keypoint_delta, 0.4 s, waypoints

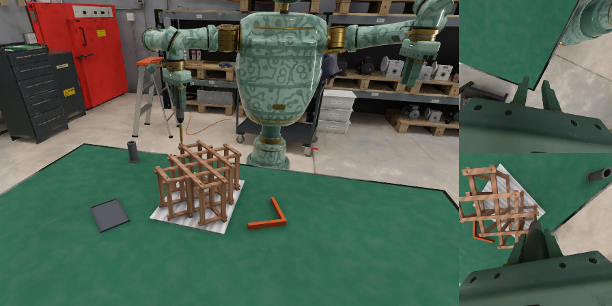R -176 294 931, 2 100 2, -69 0 72, 34. L 569 182 847, 0 100 0, 4 0 100, 26. Base. Camera 628, 1 47 88, 100 -2 0

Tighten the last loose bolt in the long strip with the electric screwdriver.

R501504500493499506506499492 L500500500 B500500500
